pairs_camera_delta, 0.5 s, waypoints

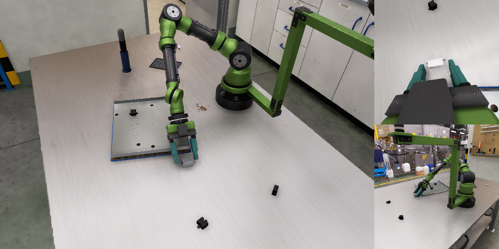R -4 116 956, 19 98 -3, -96 18 -20, 60. Camera 752, 0 -74 -67

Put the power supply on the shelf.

position x=+0 y=+2 z=+2 rotation rx=+0.0 ry=+0.0 rz=+0.4 grip=-7
